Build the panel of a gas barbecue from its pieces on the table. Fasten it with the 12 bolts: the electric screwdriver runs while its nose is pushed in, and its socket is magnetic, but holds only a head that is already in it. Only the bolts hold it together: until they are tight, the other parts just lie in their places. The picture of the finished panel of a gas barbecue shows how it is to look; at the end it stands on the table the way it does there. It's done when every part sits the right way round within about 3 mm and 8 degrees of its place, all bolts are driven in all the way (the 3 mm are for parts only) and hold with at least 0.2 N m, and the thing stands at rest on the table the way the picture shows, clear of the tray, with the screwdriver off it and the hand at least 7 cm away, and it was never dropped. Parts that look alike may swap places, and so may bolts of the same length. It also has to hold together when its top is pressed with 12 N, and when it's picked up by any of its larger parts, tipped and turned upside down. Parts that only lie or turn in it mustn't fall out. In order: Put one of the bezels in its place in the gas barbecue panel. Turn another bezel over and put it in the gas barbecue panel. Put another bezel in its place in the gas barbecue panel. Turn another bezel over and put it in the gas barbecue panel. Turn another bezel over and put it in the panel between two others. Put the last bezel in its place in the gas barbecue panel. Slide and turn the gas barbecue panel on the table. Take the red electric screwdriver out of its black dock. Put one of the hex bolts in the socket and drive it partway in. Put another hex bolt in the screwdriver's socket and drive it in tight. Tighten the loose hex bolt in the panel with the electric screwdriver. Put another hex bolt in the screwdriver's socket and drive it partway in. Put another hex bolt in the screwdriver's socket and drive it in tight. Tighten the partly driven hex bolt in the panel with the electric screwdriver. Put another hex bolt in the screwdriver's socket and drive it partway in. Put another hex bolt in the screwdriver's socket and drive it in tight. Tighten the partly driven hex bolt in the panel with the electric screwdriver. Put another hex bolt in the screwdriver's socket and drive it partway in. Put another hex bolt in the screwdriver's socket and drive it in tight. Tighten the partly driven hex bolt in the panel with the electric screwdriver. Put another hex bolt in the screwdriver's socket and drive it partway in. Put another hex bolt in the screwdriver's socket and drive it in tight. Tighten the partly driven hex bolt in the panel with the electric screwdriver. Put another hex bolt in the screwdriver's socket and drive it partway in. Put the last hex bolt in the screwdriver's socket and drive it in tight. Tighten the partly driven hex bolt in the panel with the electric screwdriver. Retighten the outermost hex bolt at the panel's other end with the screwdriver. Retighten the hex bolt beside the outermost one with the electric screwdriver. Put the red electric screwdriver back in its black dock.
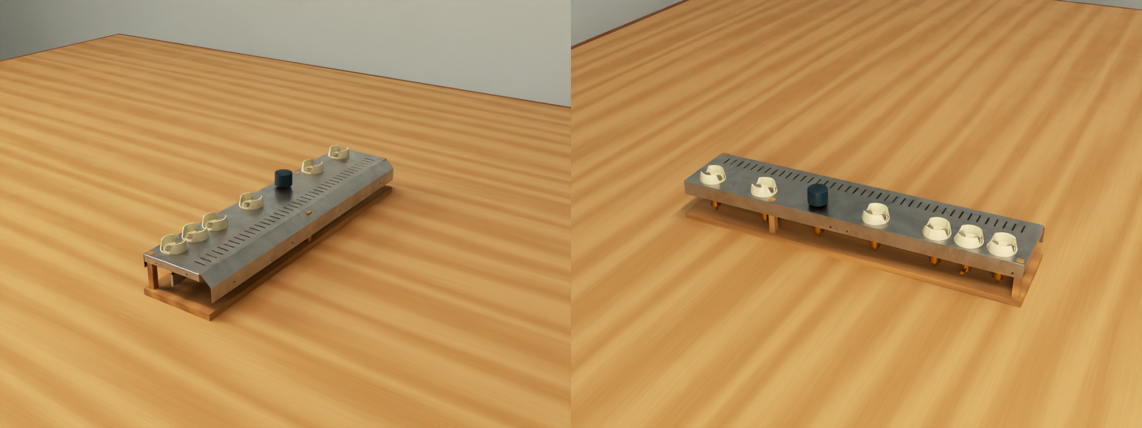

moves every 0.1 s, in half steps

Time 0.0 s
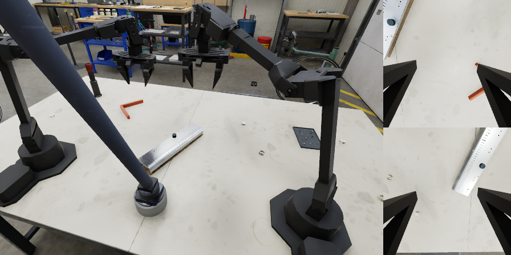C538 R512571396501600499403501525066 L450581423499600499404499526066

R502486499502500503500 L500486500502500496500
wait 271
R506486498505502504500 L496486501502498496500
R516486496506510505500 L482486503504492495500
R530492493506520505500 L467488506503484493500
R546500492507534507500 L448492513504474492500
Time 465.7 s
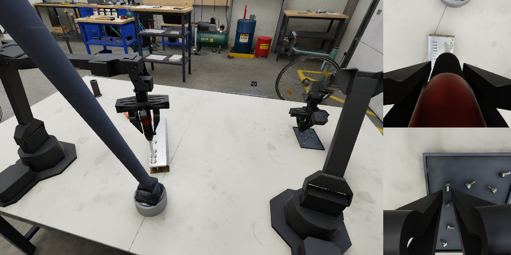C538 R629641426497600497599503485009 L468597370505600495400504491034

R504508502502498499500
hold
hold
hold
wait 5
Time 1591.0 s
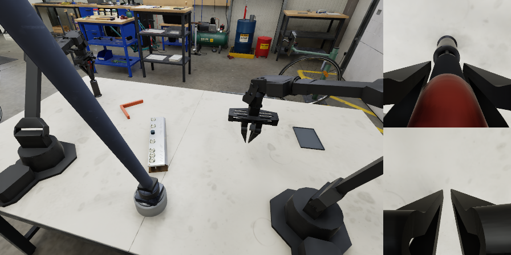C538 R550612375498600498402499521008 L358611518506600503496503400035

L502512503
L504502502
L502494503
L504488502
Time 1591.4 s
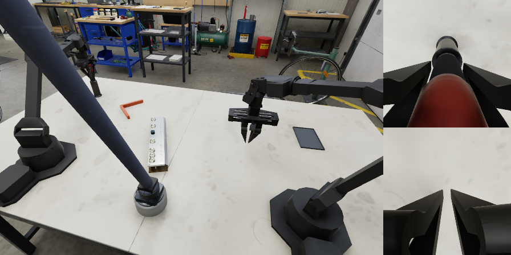C538 R550612375498600498402499521008 L358615518506600502497502400035

hold
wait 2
L504488502504502499525
hold
hold
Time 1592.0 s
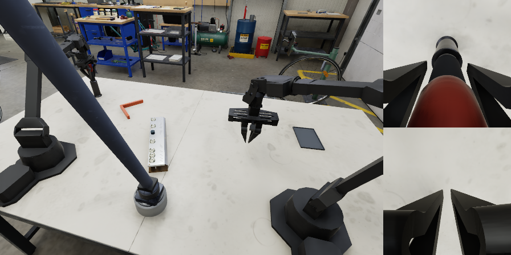C538 R550612375498600498402499521008 L358615518506600502496502400048

hold
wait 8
L502470503507500500500
L502450503513500501500
L501432502516500501500
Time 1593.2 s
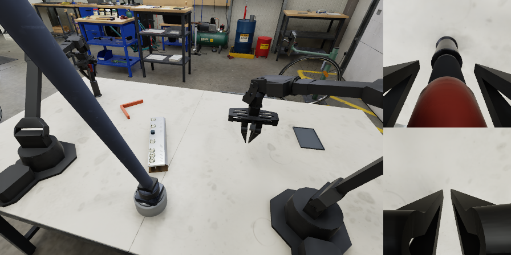C538 R550612375498600498402499521008 L358615518506600502496502400060

L501416502517500500500
L500398500520500500500
L497386500520500500500
L496374498523500501500
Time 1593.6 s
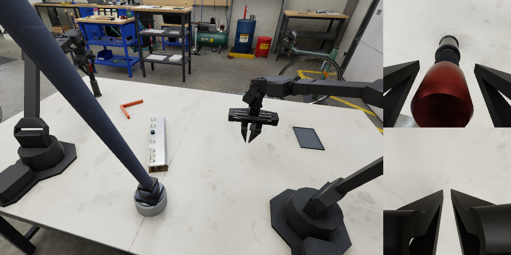C538 R550612375498600498402499521008 L358607518506600507496507400060

L495368496524500500500
L496374495523500501500
L498382497523500501500
L499398496
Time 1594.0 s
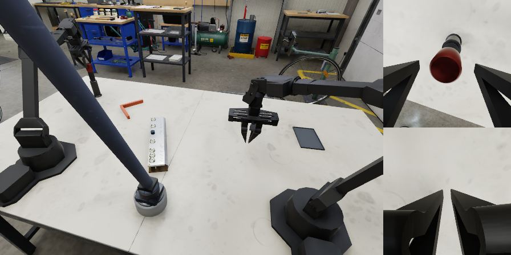C538 R550612375498600498402499521008 L358595518506599513496514401060

L499412496517500500500
L501426494
hold
hold
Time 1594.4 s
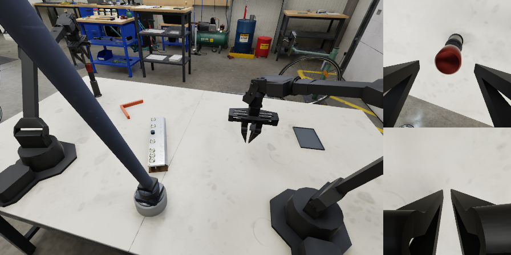C538 R550612375498600498402499521008 L358591518506599515496516401060

L499452496
hold
hold
hold
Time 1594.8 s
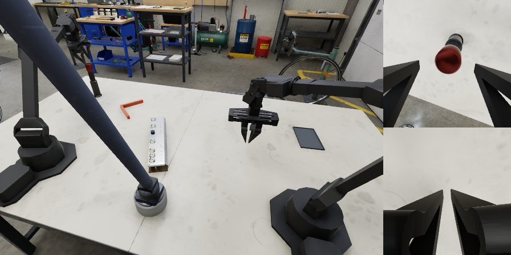C538 R550612375498600498402499521008 L358590518506599515496516401060

hold
hold
hold
hold
